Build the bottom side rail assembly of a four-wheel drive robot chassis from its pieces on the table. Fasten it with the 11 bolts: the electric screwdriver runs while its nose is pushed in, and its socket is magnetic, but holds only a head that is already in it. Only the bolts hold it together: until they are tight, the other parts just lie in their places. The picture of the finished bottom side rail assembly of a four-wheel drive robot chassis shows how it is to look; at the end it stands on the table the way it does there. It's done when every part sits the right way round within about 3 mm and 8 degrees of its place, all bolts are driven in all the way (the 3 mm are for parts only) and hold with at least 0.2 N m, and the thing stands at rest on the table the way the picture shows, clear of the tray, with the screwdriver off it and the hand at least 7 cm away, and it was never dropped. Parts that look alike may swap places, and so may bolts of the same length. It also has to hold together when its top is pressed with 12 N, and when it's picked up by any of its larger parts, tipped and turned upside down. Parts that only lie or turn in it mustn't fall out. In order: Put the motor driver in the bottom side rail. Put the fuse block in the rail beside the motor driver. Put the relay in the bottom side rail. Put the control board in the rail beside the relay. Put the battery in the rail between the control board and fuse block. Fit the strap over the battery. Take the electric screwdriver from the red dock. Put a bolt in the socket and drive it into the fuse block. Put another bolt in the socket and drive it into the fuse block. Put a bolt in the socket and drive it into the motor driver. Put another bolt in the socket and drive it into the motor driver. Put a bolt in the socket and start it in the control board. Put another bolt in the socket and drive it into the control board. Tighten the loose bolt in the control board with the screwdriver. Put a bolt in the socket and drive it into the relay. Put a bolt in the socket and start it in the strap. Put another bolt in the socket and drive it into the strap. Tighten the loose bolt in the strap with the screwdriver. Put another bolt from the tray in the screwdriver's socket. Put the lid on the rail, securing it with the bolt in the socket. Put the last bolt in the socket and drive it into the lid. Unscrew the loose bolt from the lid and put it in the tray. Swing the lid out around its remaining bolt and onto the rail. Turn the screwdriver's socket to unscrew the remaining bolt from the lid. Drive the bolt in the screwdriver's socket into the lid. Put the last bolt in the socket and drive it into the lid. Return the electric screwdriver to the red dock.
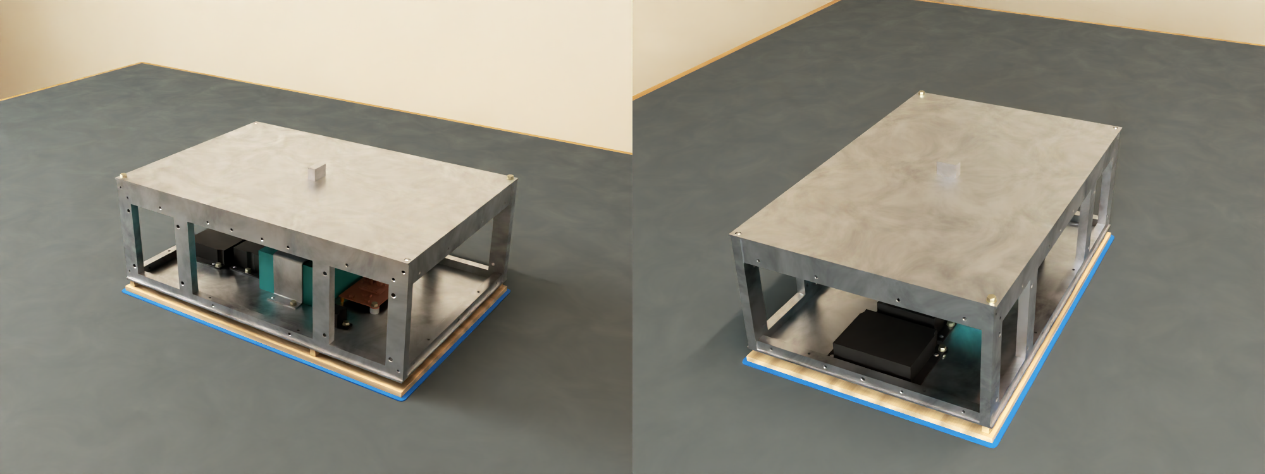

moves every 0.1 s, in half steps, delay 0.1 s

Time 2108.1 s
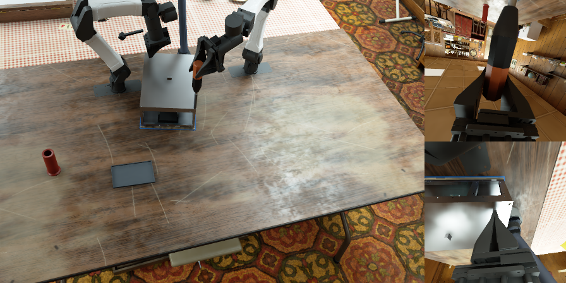C551 R462796593518598505476499597000 L508753525423522440562500421036

R487512494495500506500
R486514493
R487514491494500508500
hold
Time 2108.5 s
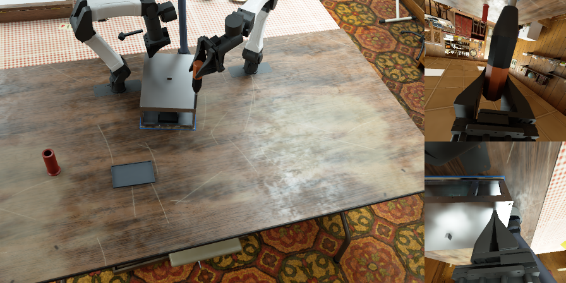C551 R462796593519598505476499597000 L508753525423522440562500421036

R487512491
hold
hold
hold
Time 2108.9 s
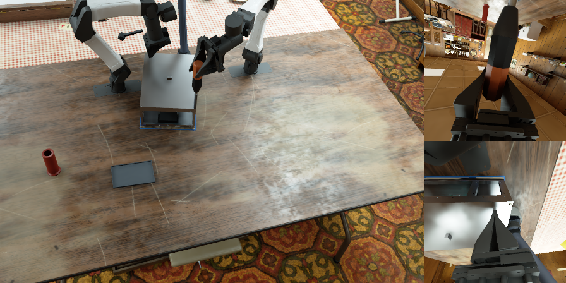C551 R462796593519598505476499597000 L508753525423522440562500421036

hold
hold
hold
hold
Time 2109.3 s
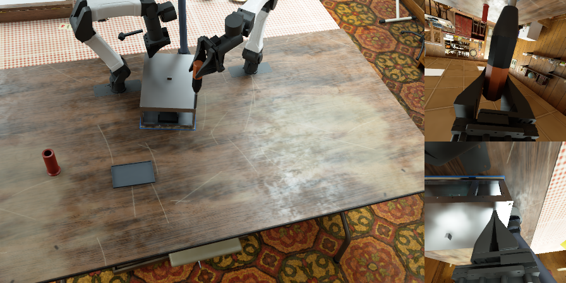C551 R462796593519598505476499597000 L508753525423522440562500421036

hold
hold
hold
hold
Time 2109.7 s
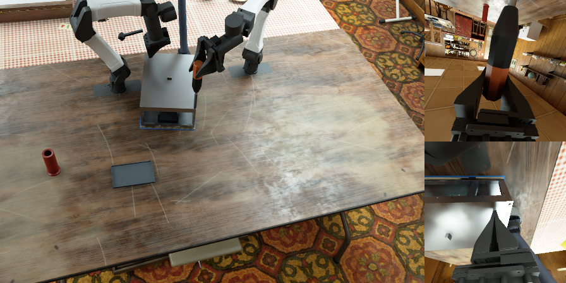C551 R462796593519598505476499597000 L508753525423522440562500421036

hold
hold
hold
hold
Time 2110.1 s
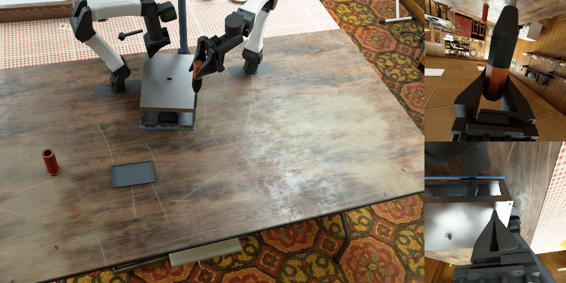C551 R462796593519598505476499597000 L508753525423522440562500421036

hold
hold
hold
hold
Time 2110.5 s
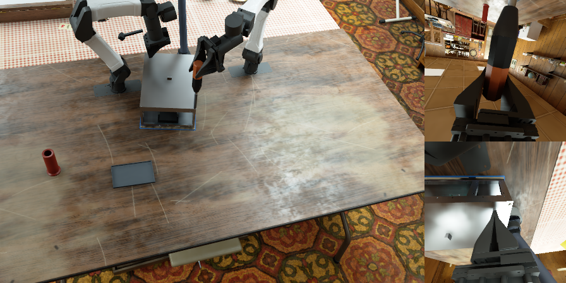C551 R462796593519598505476499597000 L508753525423522440562500421036

hold
hold
L498496499499500502500
L497488496496500503500
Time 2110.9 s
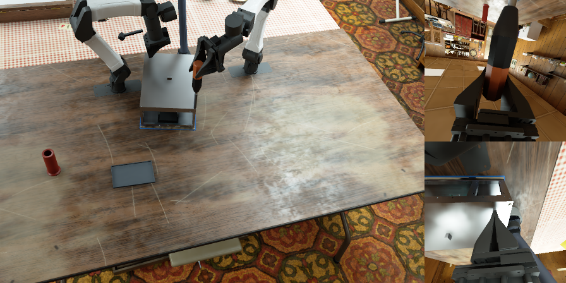C551 R462796593519598505476499597000 L508753525423522440562500421036

L497480496493502505500
L496472494488502505500
L493466492487502509500
L492458489484500510500
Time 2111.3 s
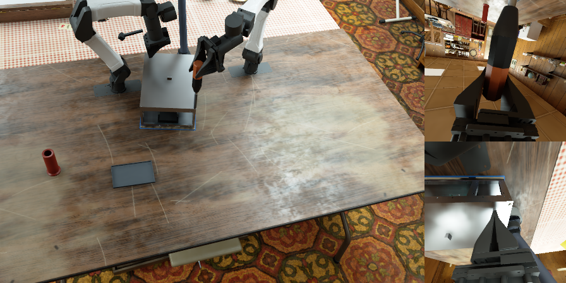C551 R462796593519598505476499597000 L508753525423522440562500421036

L489452490481502511500
hold
hold
hold
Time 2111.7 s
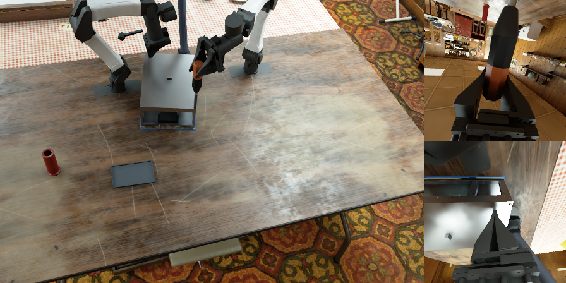C551 R462796593519598505476499597000 L508753525423522440562500421036

hold
hold
hold
hold
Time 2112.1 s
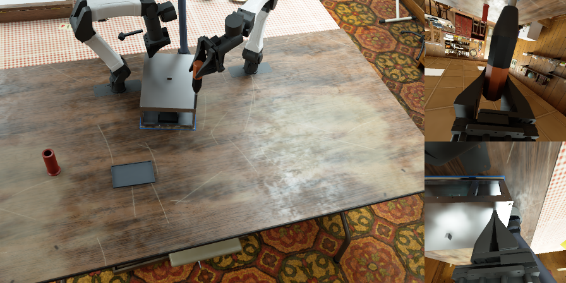C551 R462796593519598505476499597000 L508753525423522440562500421036

hold
hold
hold
hold
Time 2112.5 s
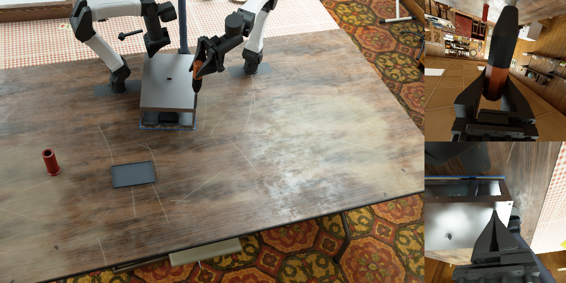C551 R462796593519598505476499597000 L508753525423522440562500421036

hold
hold
hold
hold
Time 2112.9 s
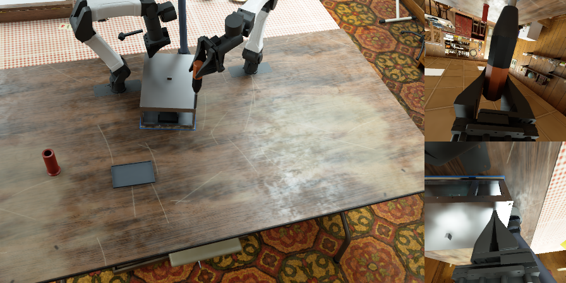C551 R462796593519598505476499597000 L508753525423522440562500421036

hold
hold
hold
hold
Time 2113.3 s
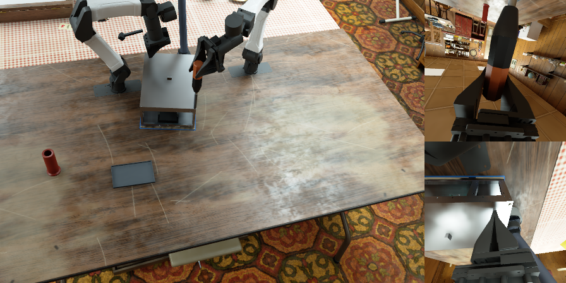C551 R462796593519598505476499597000 L508753525423522440562500421036

hold
hold
L493452487481500511500
L498450481481496511500
